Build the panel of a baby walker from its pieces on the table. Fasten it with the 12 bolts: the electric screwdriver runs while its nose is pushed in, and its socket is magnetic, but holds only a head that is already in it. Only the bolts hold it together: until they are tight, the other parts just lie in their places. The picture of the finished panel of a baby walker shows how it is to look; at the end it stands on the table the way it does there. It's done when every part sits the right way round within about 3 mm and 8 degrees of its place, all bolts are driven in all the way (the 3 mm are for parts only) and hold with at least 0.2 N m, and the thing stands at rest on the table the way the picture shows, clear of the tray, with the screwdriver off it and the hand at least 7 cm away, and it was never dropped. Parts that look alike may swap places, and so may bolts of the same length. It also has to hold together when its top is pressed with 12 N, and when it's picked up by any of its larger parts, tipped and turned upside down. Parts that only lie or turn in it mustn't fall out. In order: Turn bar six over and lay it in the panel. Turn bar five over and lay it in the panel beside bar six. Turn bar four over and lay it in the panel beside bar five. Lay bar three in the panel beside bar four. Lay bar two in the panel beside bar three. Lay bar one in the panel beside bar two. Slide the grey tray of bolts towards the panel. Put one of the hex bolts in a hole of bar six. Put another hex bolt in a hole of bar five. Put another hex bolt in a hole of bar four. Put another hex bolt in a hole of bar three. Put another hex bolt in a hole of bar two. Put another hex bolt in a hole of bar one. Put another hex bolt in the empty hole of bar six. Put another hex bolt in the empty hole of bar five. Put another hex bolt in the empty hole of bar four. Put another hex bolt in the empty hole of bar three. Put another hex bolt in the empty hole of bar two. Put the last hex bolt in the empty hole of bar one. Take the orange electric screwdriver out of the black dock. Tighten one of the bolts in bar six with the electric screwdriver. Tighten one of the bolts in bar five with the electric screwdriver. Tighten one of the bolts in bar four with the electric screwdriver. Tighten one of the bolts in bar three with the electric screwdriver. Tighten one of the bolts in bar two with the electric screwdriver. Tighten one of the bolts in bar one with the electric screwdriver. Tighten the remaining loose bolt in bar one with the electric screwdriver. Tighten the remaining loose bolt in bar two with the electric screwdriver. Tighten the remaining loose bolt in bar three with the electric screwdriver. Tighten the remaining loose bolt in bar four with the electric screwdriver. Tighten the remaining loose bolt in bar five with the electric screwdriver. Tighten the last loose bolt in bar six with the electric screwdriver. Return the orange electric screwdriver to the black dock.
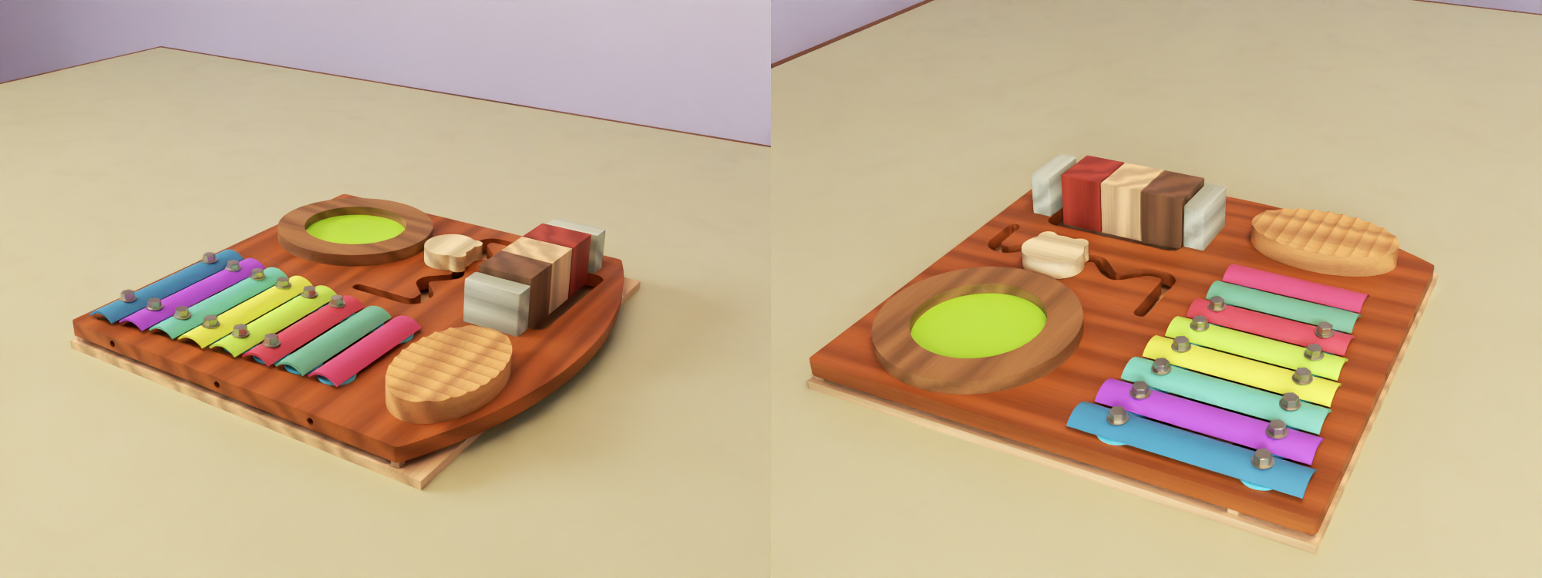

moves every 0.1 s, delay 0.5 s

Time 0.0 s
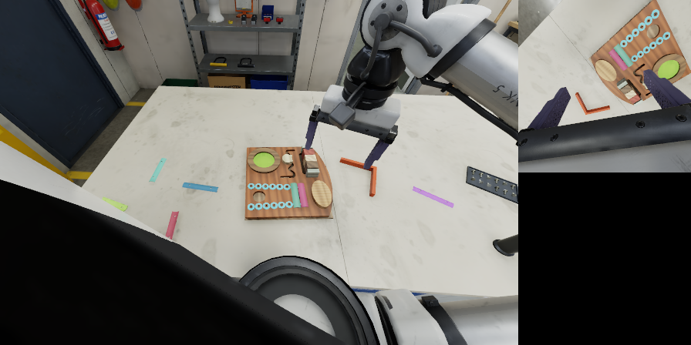C552 R538574322500600500411500545110e589544253 E527552

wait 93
R500498500
R500491500e500491500
R500483500e500482500
R500476500e500475500
R500473500e500472500
R500470500e500469500
R500470500e501470500
R500474500e502473501
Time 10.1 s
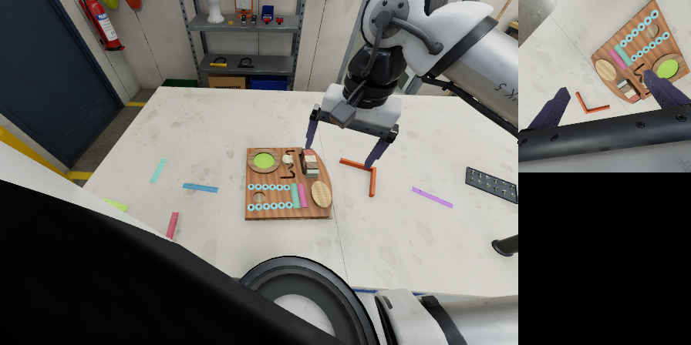C552 R538574322500600500411500545110e589544253 E527552

R500481500e503479501
R500490500
hold
hold
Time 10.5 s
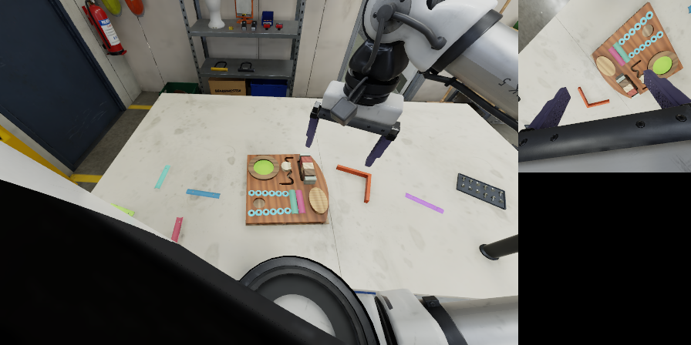C552 R538572322500600500411500545110e588543253 E527552

hold
hold
hold
B500500502
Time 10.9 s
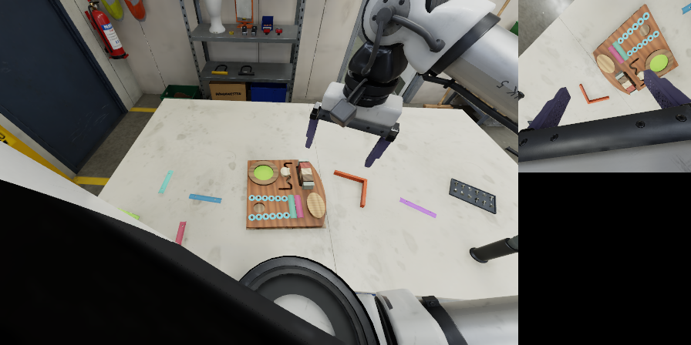C552 R538573322500600500411500545110e588543253 E527552

B500500511
B500500527
B500500544
B500500557
B500500565
B500500568
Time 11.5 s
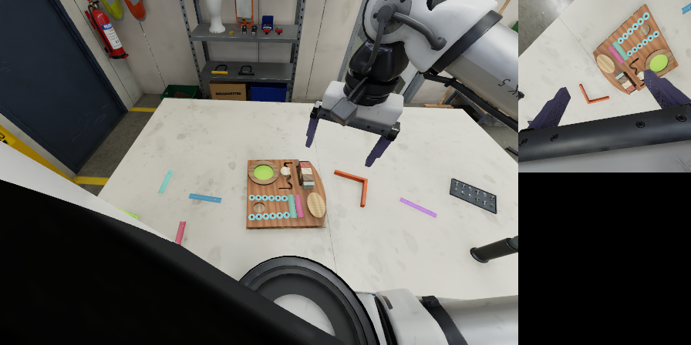C552 R538573322500600500411500545110e588543254 E527552

B500500566
B500500559
B500500548
B500500533
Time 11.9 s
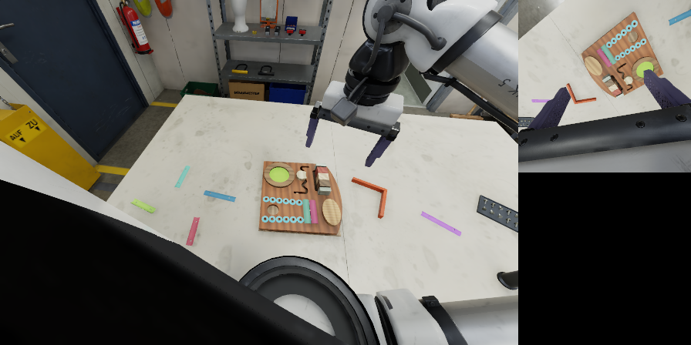C552 R538573322500600500411500545110e587543256 E527552

B500500516
hold
hold
hold
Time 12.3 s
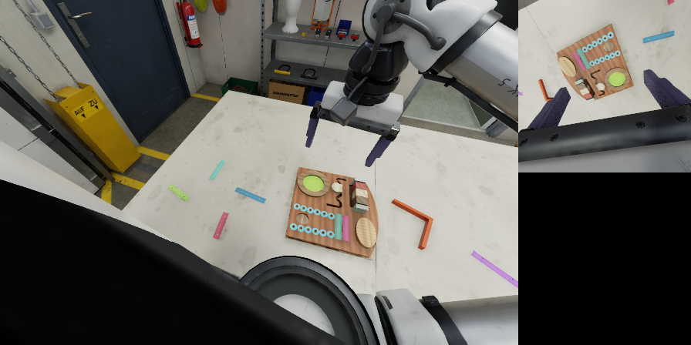C552 R538573322500600500411500545110e587543254 E527552

hold
hold
hold
hold
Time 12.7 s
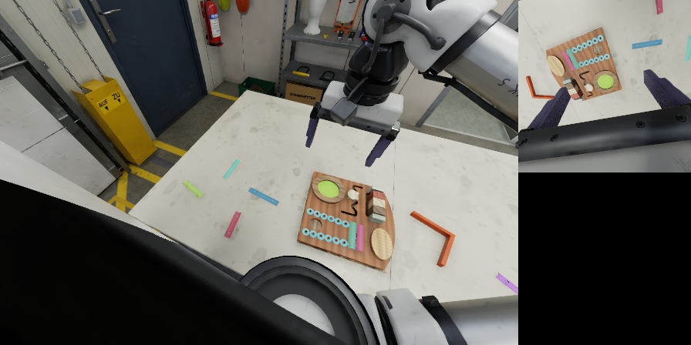C552 R538573322500600500411500545110e588543253 E527552

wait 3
E493500
E471500
E440500
E414500
E407500
E422500
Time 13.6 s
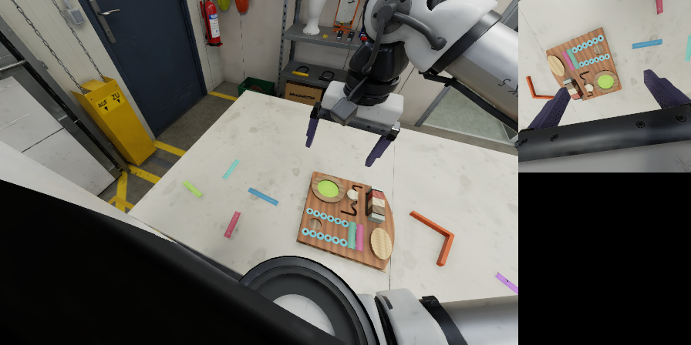C552 R537573322500600500411500545110e588543253 E526552

hold
hold
hold
hold
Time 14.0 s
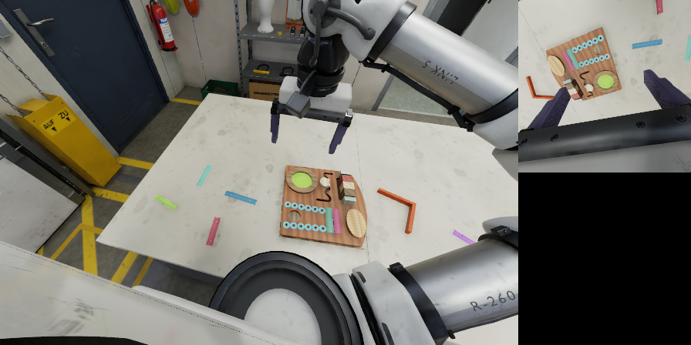C552 R510573330500600500402500517110e579543279 E510552

hold
hold
hold
hold
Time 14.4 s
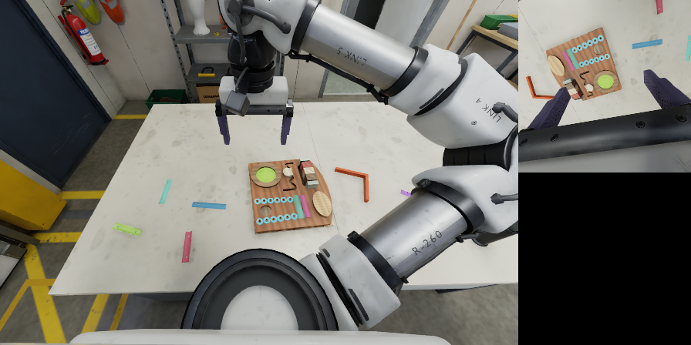C552 R495573331500600500400500501110e571543292 E500552

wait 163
E497500
E479500
E448500
E415500
E392500
E388500
E404500
E437500
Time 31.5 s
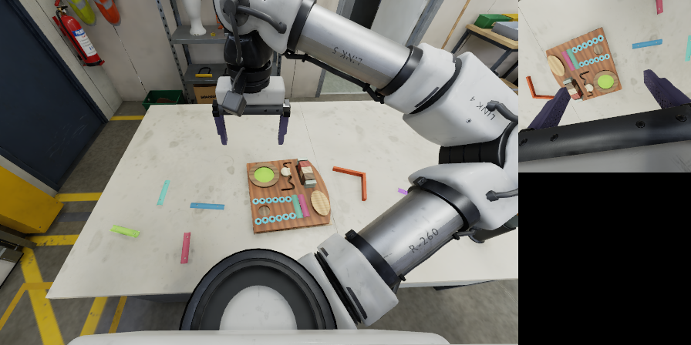C552 R491573331500600500400500497110e568543295 E498552

hold
hold
hold
hold
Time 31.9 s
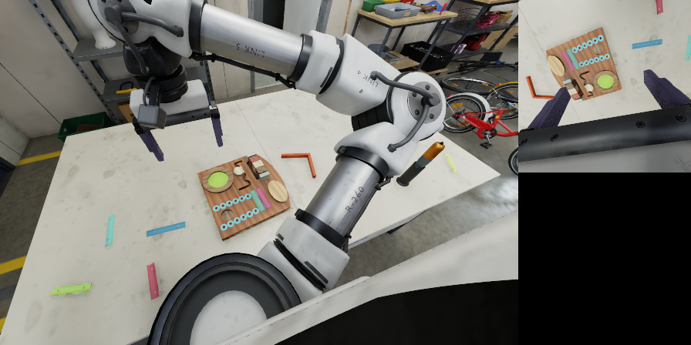C552 R451573320500600500410500456110e537543319 E473552

hold
hold
hold
hold
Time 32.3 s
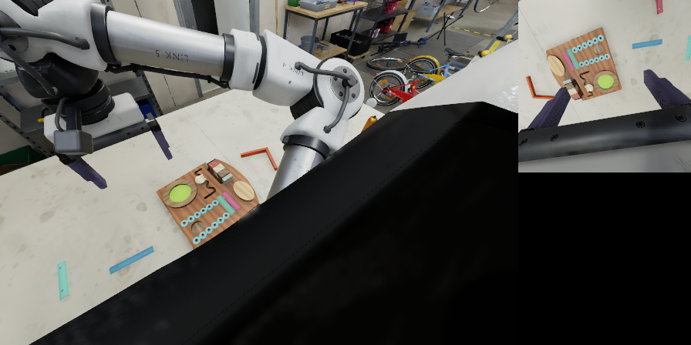C552 R438573311500600500419500442110e523543324 E464552

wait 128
E502500
E518500
E548500
E581500
E606500
E612500
E599500
E567500
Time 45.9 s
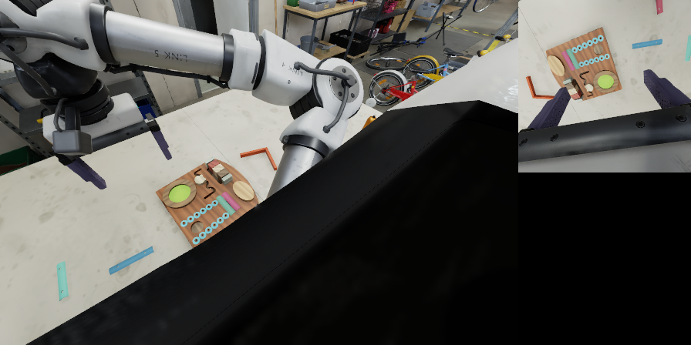C552 R441573313500600500417500445110e526543323 E466552

hold
hold
hold
hold
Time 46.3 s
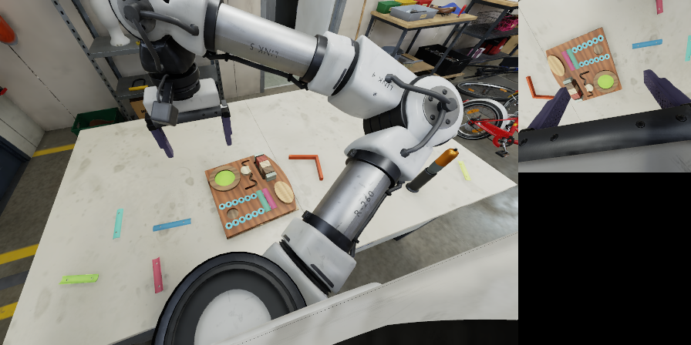C552 R477573329500600500401500483110e559543304 E490552

hold
hold
hold
hold
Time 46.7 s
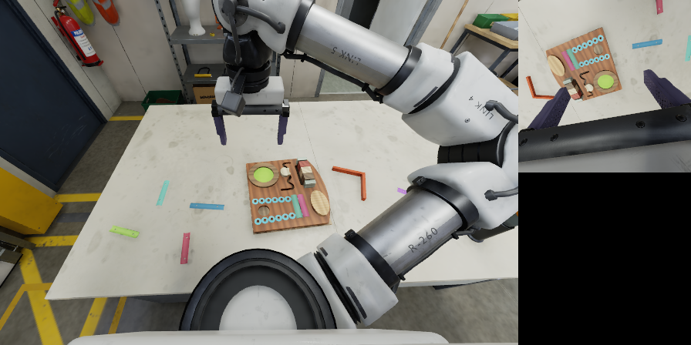C552 R494573331500600500400500500110e570543292 E500552

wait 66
R498502499
R493508498498500501500
R486517496496500502500
R480526493493499504500
R475533490492499505460
R471537488490499505460
R469539486490499504460e490515524
R468540486489499503500
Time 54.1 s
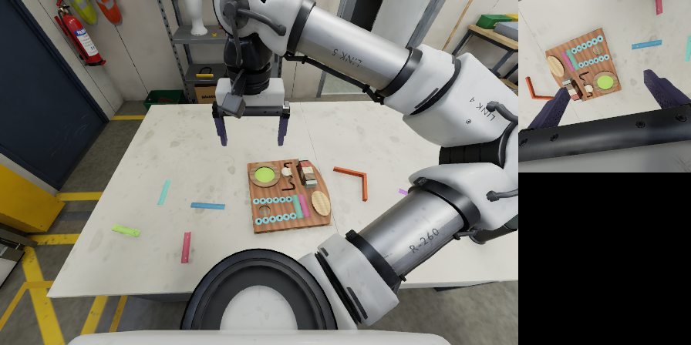C552 R492575330499600498400499501110e570544294 E500552

R468541486489498503500
R468542488489498502460
R469542489490498501460e479521528
R470541487490498500463
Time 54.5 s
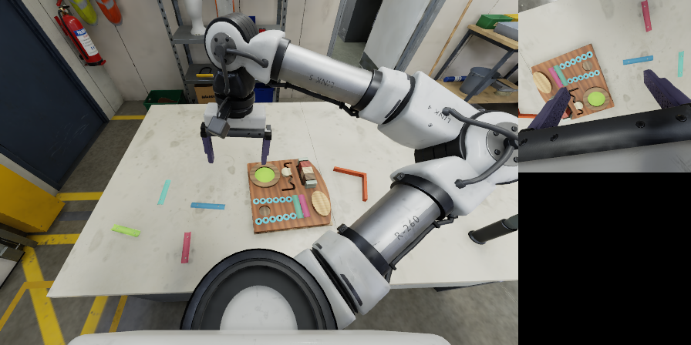C552 R481589326493599486400493500110e567551303 E500552

R471540486489498500500
R471539488489498499500
R471540489490498497500
R471540488490497496500
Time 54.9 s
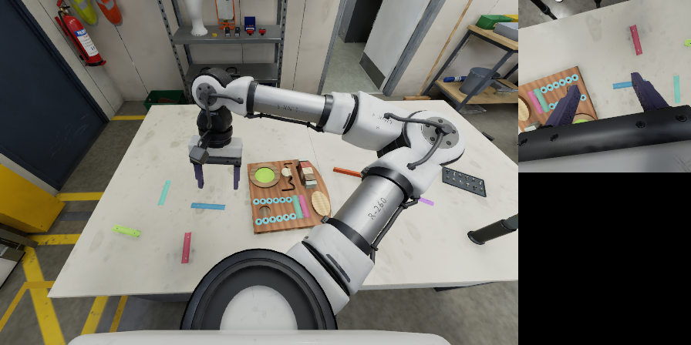C552 R468607321491595470400490499062e558560315 E500552

R471540487490497496500
R470540488491497495500
R473540488492497495500e459524517
R479537488494497496500
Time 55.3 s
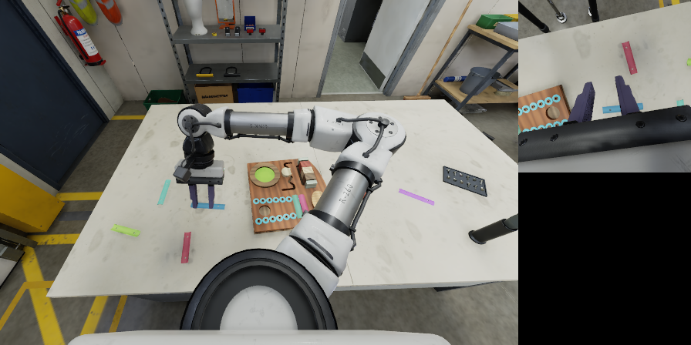C552 R456624315494589455400491497032e546569327 E500552

R487532489497498498500
R494523493
R498514496
R500506498
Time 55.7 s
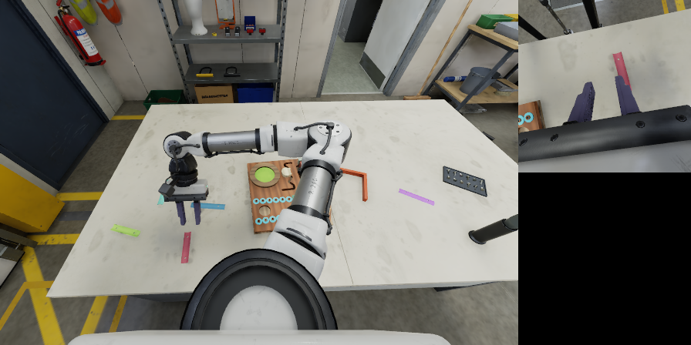C552 R443641310502582443400498493032e529581336 E500552

R500502499
hold
hold
hold
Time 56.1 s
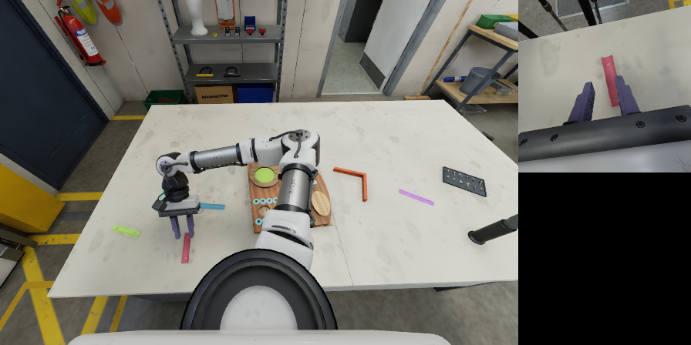C552 R439653306506579439400500491032e523588338 E500552

hold
hold
hold
hold
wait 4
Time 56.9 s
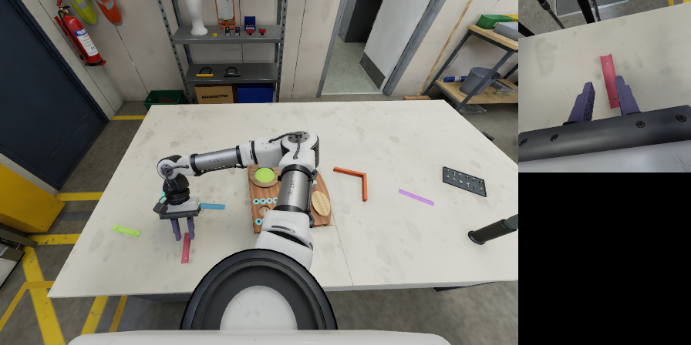C552 R439654306506579439400500491032e523588338 E500552

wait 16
R499502497499500502492
R497506493499499505500
R494511490499498507500
R493515488499498508500
R494515490499499507500
R497513495
R499509498
R500506500
R500504500
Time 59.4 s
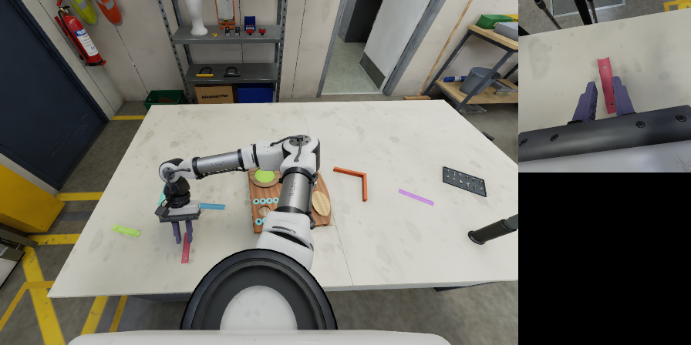C552 R437657303501579438401493489024e524593336 E500552

R499504500
R499503500500500501490
R501502500500500503500
R502501500500500505486
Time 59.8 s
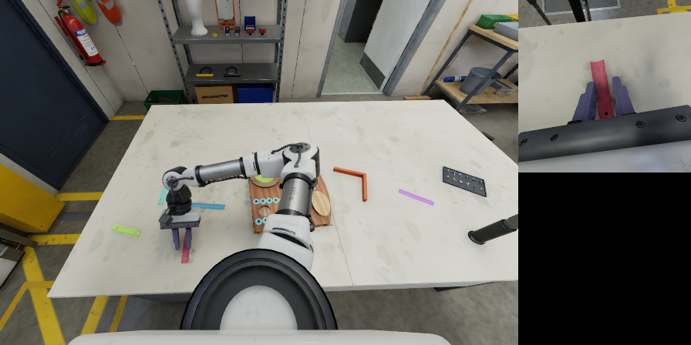C552 R436662301498578438401488488024e525596336 E500552

R503501500499500507500
R504501500499500508490
R505501500499500509500
R507503500499500509497
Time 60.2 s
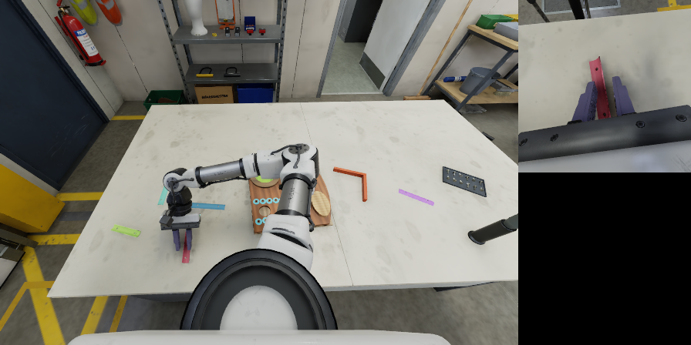C552 R436663301497578438401487488024e525597335 E500552

R508503500499500510500
R507504501499500511500
R505503501499500511500
R505503501499500510500
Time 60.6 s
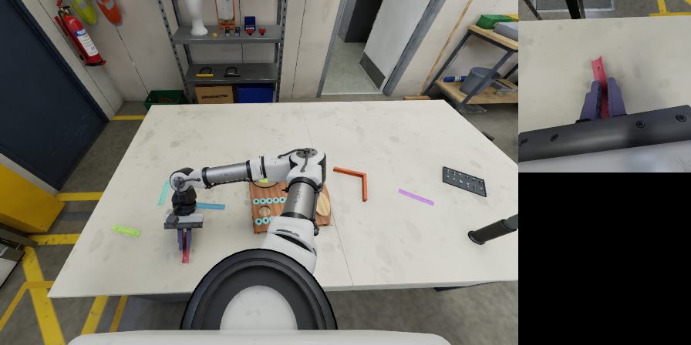C552 R437663301489577437403477489009e532599332 E500552

R506502501499500509500
R506502501499500508504
R506502501499500507500
R505502501499499505509
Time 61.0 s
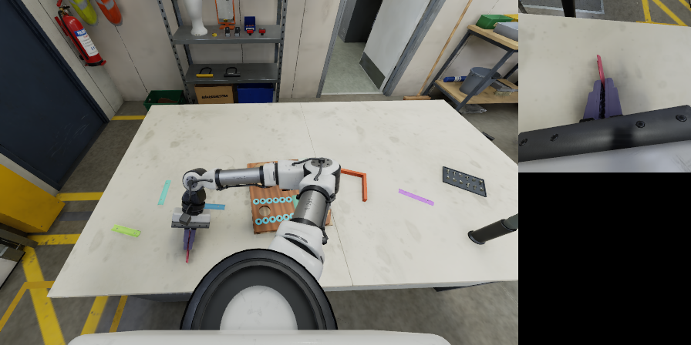C552 R439663301478573435408462489005e541604326 E500552

R505501501500499502500
R504501501501500500515
R505502500501500499500
R506504500501499494509
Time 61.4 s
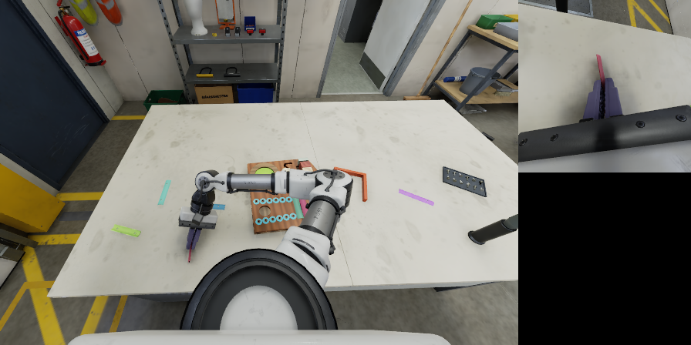C552 R441663302468568434414450490004e547609320 E500552

R505504501502499487500
R504505501503499481509
R504504501503500479500
R504505501503500478500
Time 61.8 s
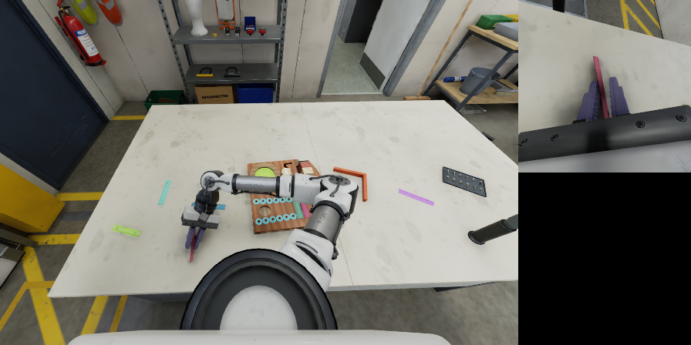C552 R441662302464566434416446491017e549609318 E500552

R503504500503500479500
R502503500503499480500
R502502500503499480500
R502501501502500485500
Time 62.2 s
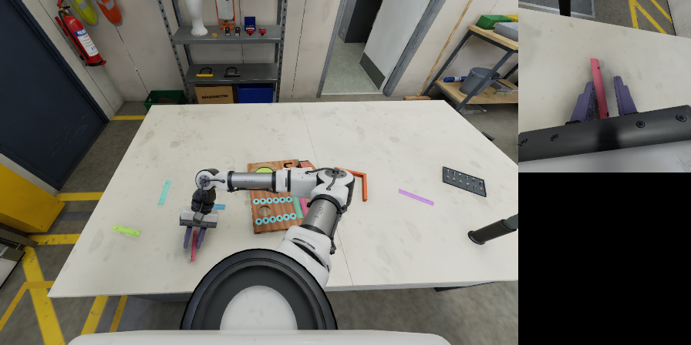C552 R442662302477572435409461490029e542602326 E500552

R501501501501500493500
R501500500501500498500
hold
R500500500
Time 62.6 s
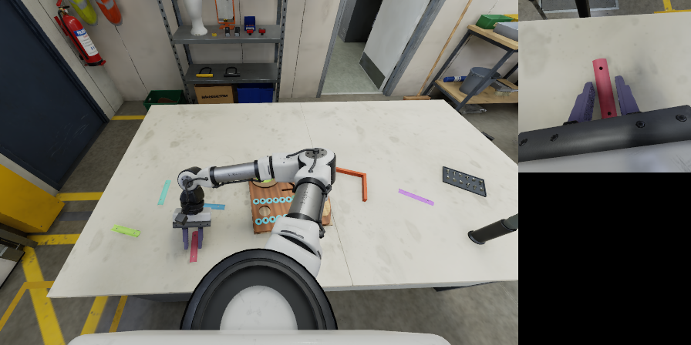C552 R443663302499578438401490488032e529594334 E500552

hold
hold
hold
hold
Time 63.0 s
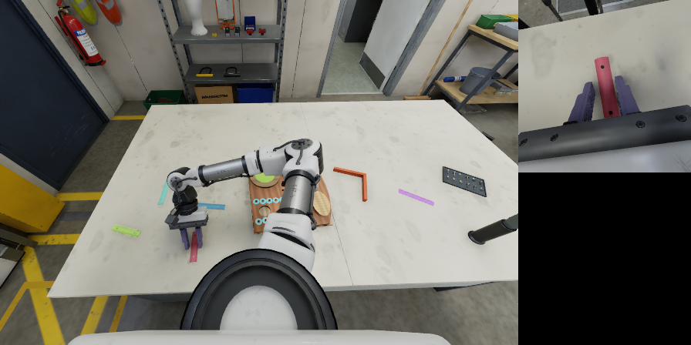C552 R444663302507579439401500488032e526592336 E500552

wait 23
R500501500
R499502500
R499502500
R499502500
R500501500499501500485
hold
R500501500500500500500
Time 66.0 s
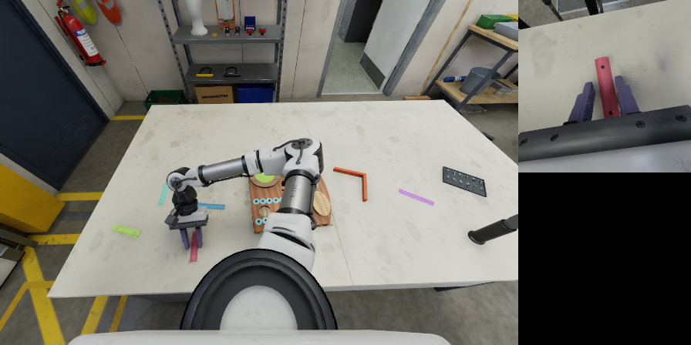C552 R444664302507579439401500488032e526592336 E500552

hold
hold
hold
hold
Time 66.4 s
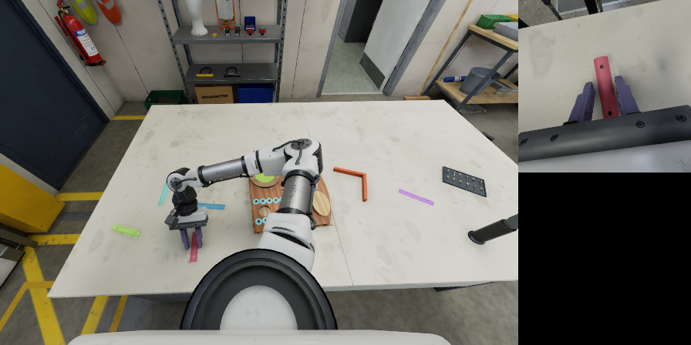C552 R443664302507579439401500489032e526593336 E500552

R500501500500500500494
hold
hold
hold
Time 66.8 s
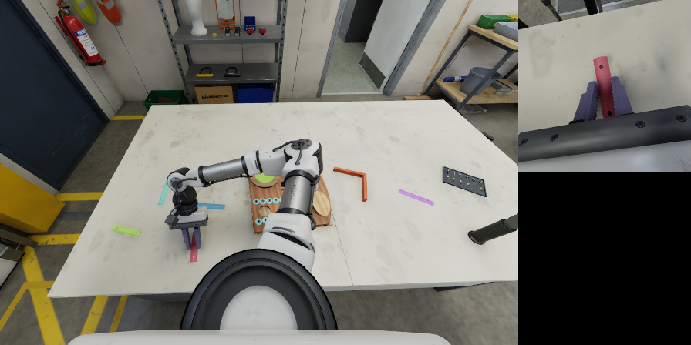C552 R443664302507579439401500489021e526593336 E500552

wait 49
R500499500
R500492500
R501483500
R507475502
R516473505500500499500
R531479511500500498500
R544487516500501497500
R551493519500501496500
R552495520500500496500
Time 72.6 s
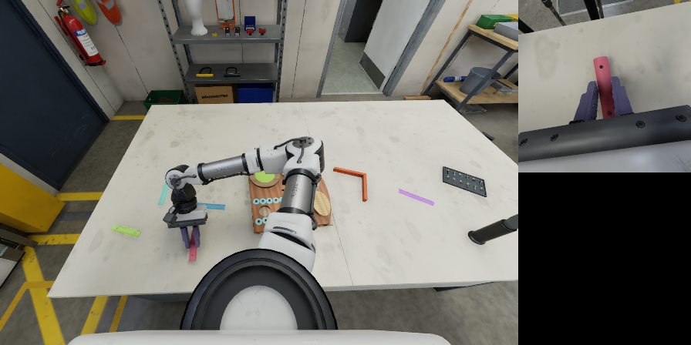C552 R444658302507579439401500489021e528589336 E500552

R551497519500500496500
R552498518500500496500
R553498519500500496500e529483478
R554497520501500497500
